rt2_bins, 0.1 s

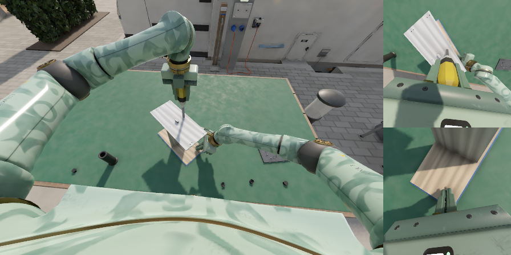R 407 -2 23, 0 57 -82, 100 1 0, 2. L 476 78 329, 1 0 -100, 1 -100 0, 33. Base. Head 5 57. Camera 112 7 676, 54 5 -84, 9 -100 0

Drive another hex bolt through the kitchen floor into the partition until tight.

0 128 128 127 128 128 128 255 128 128 128 128 128 128 255 128 128 128 128 128
